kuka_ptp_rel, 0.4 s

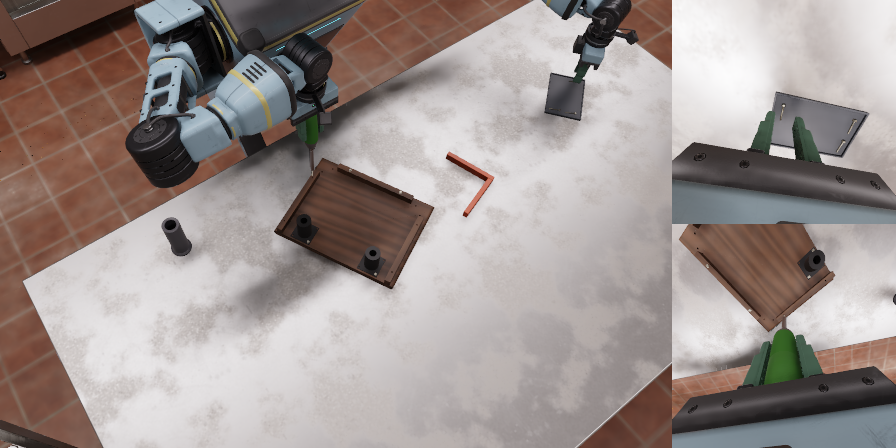R joints 137 35 -84 132 -70 93 -81, 338 -112 986, 0 0 -100, -1 -100 0, 33. L joints 94 72 -65 58 -97 85 22, 480 672 800, 0 0 -100, 61 -79 0, 26. Torso joints 352. Base. Camera 986 -524 1961, -39 29 -88, 59 81 1

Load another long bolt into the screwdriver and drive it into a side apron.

R: PTP_REL {A1 -0.71, A2 -0.28, A3 -0.52, A4 0.49, A5 -1.05, A6 -0.51, A7 0.57}
R: GRIP(0.0)
